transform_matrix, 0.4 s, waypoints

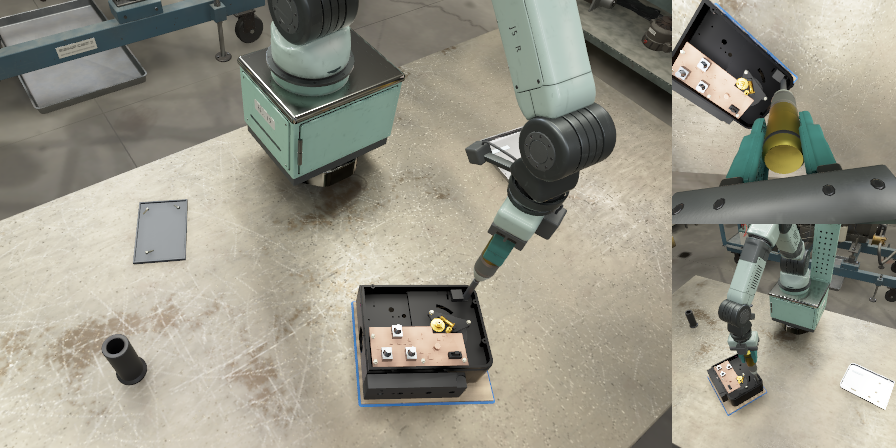R 486 -15 246, -3 7 -100, -34 94 8, 33. Camera 662 -489 829, -46 40 -80, 57 82 8
matrix: -0.941 -0.338 -0.033 0.486 -0.340 0.938 0.072 -0.015 0.007 0.079 -0.997 0.246; gripper: 0.033

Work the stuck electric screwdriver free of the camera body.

matrix: -0.940 -0.338 -0.040 0.488 -0.340 0.936 0.088 -0.020 0.008 0.097 -0.995 0.245; gripper: 0.001
